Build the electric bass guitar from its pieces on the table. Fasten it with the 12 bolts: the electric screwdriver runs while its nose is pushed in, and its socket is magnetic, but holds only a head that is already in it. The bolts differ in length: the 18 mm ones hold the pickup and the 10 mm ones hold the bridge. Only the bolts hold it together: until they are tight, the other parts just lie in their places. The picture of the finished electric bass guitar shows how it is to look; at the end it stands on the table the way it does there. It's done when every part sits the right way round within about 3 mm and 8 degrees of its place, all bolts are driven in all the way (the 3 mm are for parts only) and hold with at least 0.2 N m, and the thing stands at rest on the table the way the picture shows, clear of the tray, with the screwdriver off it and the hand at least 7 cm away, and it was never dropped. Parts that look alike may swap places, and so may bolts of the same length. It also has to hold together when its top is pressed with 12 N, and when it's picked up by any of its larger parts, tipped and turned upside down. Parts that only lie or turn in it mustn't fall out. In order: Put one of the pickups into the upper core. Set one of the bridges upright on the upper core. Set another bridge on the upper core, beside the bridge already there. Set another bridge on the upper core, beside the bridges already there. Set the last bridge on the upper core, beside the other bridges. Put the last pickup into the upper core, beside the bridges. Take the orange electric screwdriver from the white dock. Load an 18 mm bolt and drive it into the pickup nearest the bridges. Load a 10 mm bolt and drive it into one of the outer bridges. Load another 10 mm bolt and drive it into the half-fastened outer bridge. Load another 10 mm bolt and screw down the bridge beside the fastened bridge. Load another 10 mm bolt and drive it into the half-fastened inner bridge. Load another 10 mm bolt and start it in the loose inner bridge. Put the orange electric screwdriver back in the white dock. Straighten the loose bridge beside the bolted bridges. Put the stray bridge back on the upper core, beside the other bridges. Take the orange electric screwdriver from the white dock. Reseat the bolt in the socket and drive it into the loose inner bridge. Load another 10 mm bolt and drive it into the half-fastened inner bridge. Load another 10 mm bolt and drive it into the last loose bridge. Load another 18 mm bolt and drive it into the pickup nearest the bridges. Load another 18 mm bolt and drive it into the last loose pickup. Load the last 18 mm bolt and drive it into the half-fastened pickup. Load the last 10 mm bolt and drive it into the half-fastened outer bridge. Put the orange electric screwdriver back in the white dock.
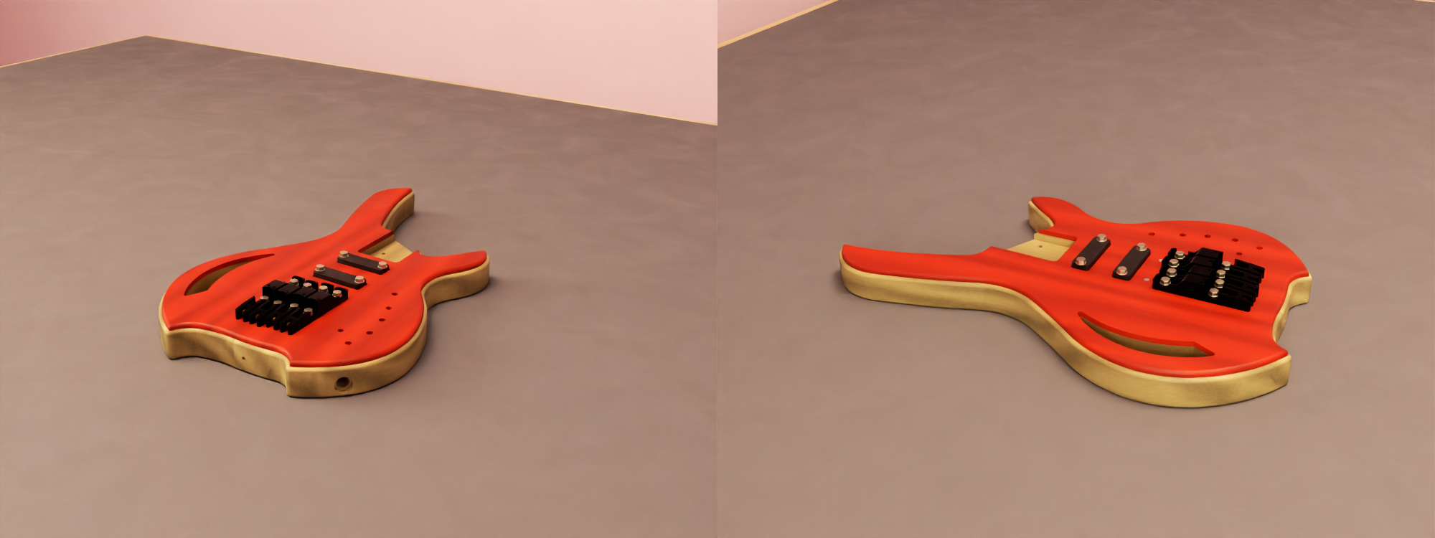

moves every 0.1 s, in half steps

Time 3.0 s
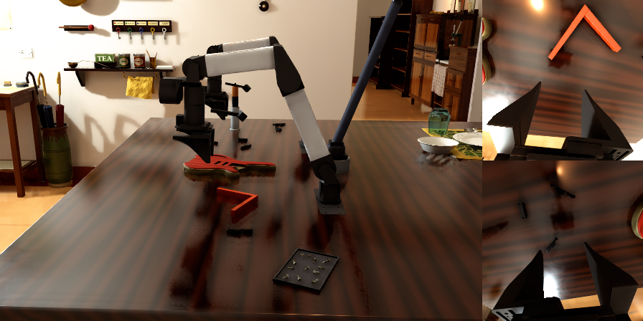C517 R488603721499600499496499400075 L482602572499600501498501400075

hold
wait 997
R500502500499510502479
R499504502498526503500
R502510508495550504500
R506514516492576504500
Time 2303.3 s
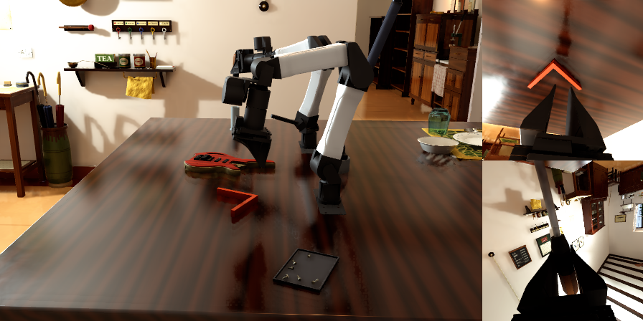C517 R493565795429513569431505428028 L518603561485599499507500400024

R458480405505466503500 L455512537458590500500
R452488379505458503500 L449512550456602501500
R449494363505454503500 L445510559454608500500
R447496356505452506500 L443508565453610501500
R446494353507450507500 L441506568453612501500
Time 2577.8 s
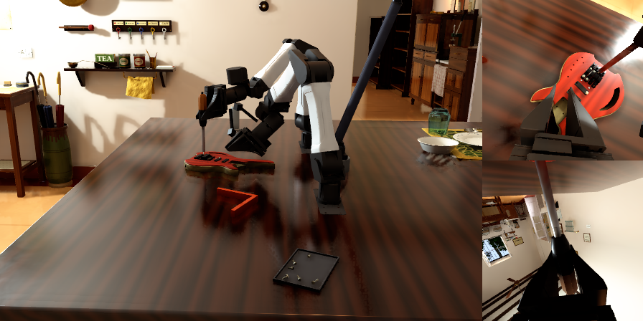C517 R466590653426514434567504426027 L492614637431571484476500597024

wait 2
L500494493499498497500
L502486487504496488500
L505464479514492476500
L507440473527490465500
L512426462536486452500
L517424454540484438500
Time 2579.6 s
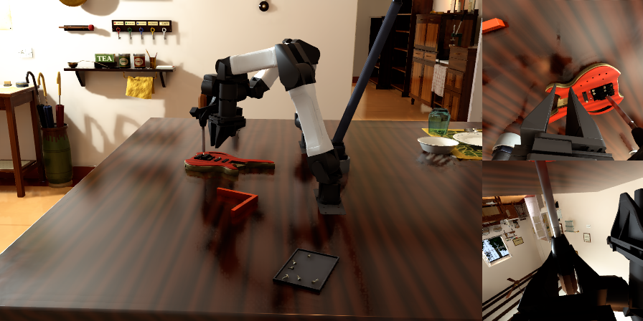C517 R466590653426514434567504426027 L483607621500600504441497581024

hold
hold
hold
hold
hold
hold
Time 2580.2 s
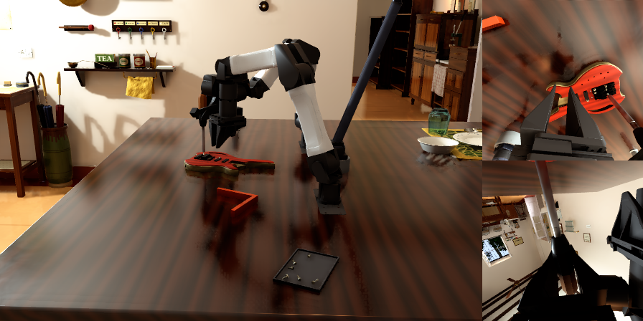C517 R466590653426514434567504426027 L484607621501600504441498581024

hold
hold
hold
hold
hold
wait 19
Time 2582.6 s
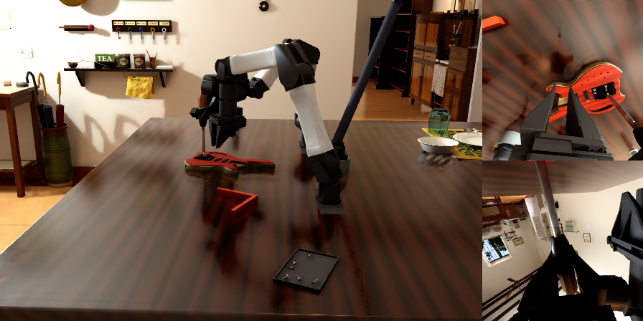C517 R466590653426514434567504426027 L484607621501600504441498581024

hold
hold
hold
hold
hold
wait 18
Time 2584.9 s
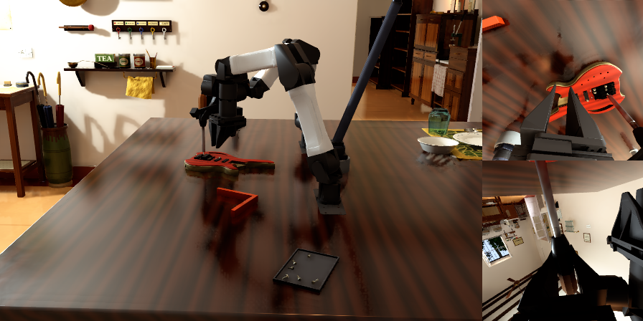C517 R466590653426514434567504426027 L484607621501600504441498581024

hold
hold
hold
hold
hold
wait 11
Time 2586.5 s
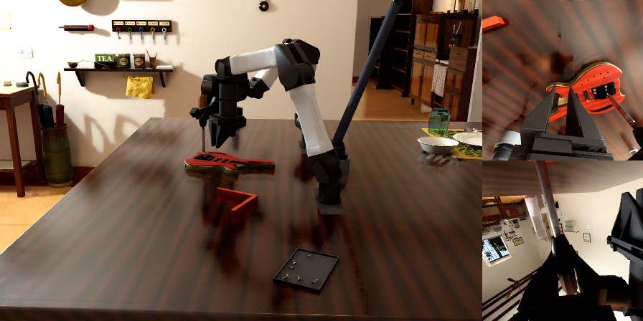C517 R466590653426514434567504426027 L484607621501600504441498581024

hold
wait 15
R493472495
hold
R491472496
R490472498
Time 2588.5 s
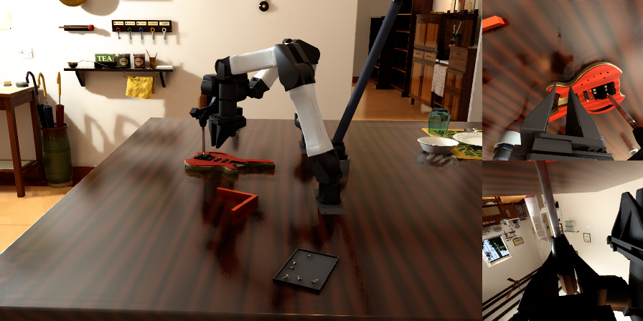C517 R466590653426514434567504426027 L484607621501600504441498581024

R487470498
R487470498
R488472496
R492478497
R495484497
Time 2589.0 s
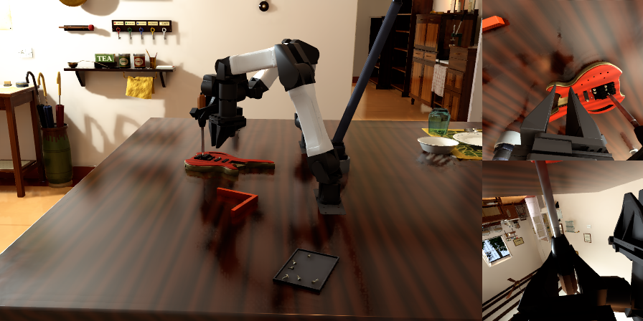C517 R465590654426514435566504425027 L484607621501600504441498581024

R495484497
R495482497
R493478495
R493478495
R495480497
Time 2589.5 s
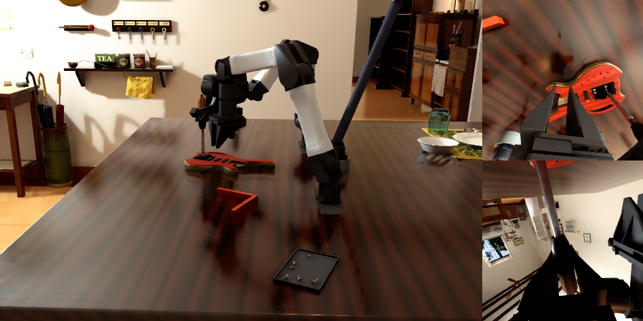C517 R466592654426514434567504425027 L484607621501600504441498581024

R495482497
hold
R495478494
hold
hold
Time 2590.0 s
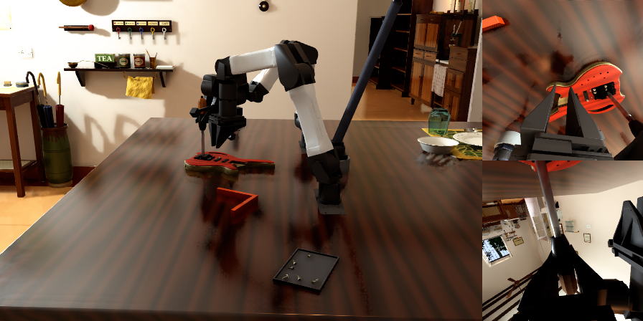C517 R466593654426513434567504426027 L484607621501600504441498581024

hold
hold
hold
hold
hold
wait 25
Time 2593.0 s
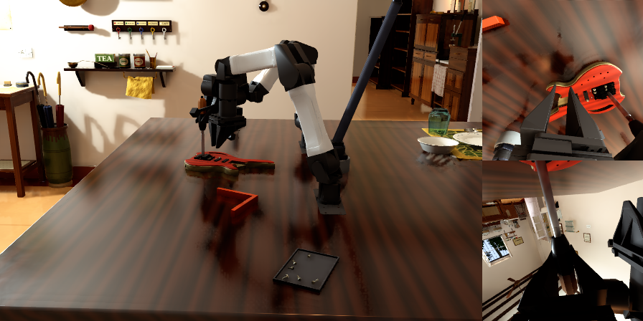C517 R466593654426513434567504426027 L484607621501600504441498581024

hold
hold
hold
hold
hold
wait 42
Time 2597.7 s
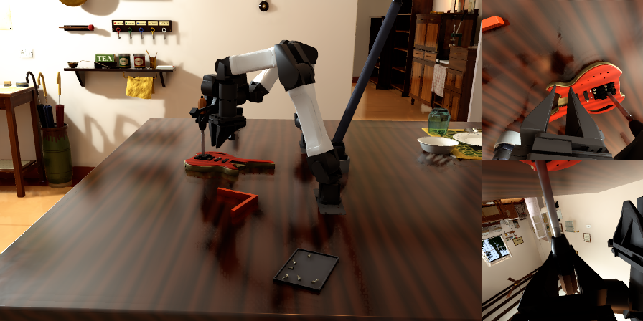C517 R466593654426513434567504426027 L484607621501600504441498581024

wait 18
L496490502497502508500
L484472506496504524500
L476440510493508549500
L474404521492512575500
L480394532488514594500
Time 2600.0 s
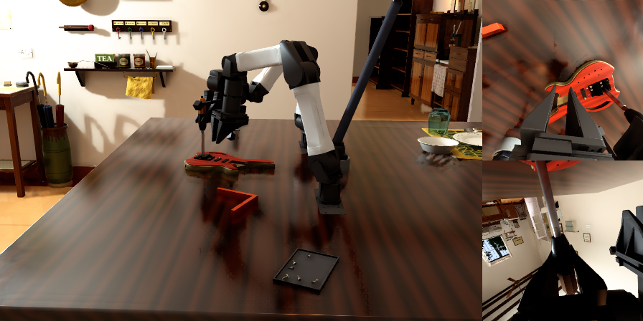C517 R466593654426513434567504426027 L484602623488599502446491584024

L486406544484516603500
L494450551478516599500
L496504558470516586500
L499552558464516570500
L505582549460516555500
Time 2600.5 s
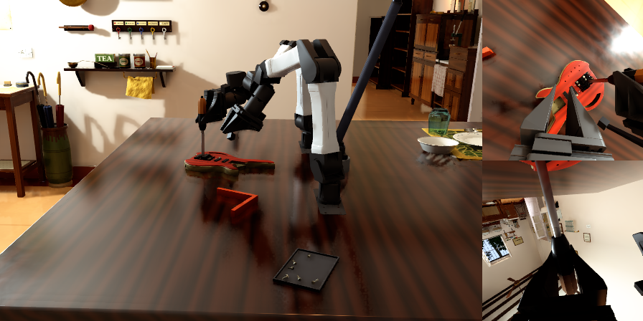C517 R466593654426513434567504426027 L489599632444583493468486594024

L508590537463514540500
L511576522469512527500
L508548513479508517500
L502522508
hold
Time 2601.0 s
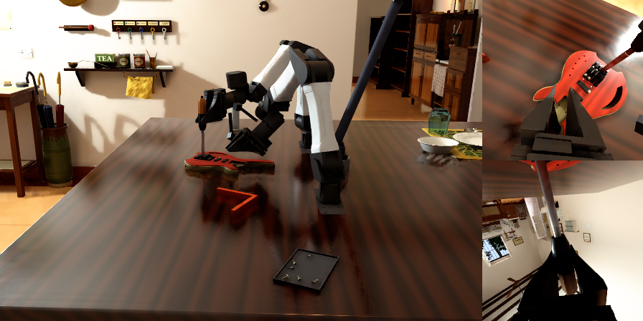C517 R466593654426513434567504426027 L492615637433572483477501597024

hold
hold
hold
hold
hold
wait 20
